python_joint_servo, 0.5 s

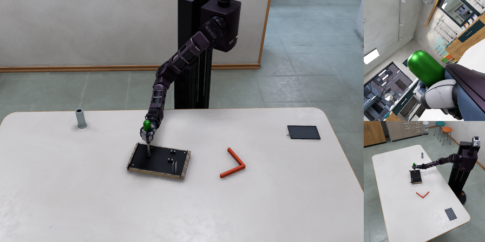R joints -40 24 64 78 53 17 79, 108 -713 200, 88 -47 9, -48 -87 13, 0, tips 29 54 86, 17 31 57, 5 30 57, -8 26 54, -18 26 51. Torso joints 687. Base. Camera 819 -1646 1328, -39 64 -66, 85 53 1
arm.servo_j([-0.692, 0.416, 1.109, 1.368, 0.930, 0.302, 1.385])
arm.gripper.move(0.000)
arm.move_thumb(0.029, 0.054, 0.086)
arm.move_index(0.017, 0.031, 0.057)
arm.move_middle(0.005, 0.030, 0.057)
arm.move_ring(-0.008, 0.026, 0.054)
arm.move_little(-0.018, 0.026, 0.051)
torso.move(0.687)
base.move(0.000, 0.000, 0.000)

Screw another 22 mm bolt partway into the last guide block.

arm.servo_j([-0.701, 0.432, 1.090, 1.333, 0.929, 0.335, 1.411])
arm.move_thumb(0.029, 0.055, 0.085)
arm.move_index(0.018, 0.039, 0.044)
arm.move_middle(0.004, 0.040, 0.050)
arm.move_ring(-0.009, 0.036, 0.046)
arm.move_little(-0.018, 0.034, 0.040)
